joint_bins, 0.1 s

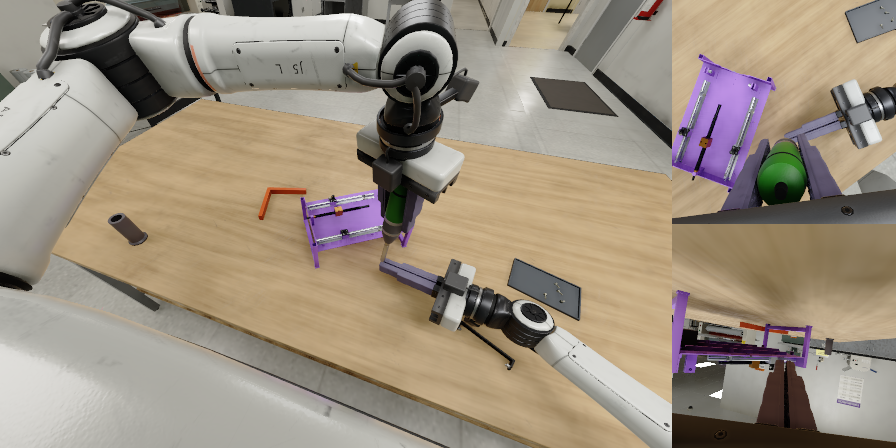R joints 28 46 -62 101 139 -26 83, 434 1 80, 25 95 -18, -97 26 0, 2. L joints 102 20 -88 103 -88 86 -126, 445 8 231, 19 -10 -98, -48 -88 0, 37. Torso joints 338. Base. Head 18 50. Camera 144 24 543, 61 20 -76, 32 -95 0

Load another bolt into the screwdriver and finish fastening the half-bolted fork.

128 128 128 128 128 128 128 31 128 128 128 128 128 128 128 0 128 128 128 128 128 128
